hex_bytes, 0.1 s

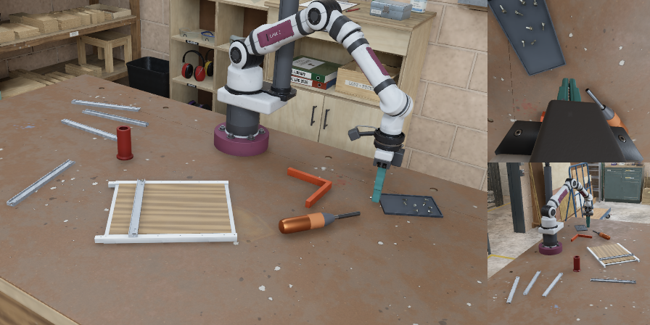R 367 640 1098, -1 100 0, -41 0 -91, 2. Camera 690, 3 46 89, 100 -6 0

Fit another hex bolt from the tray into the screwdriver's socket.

7E58397EF8017FF69BFFD
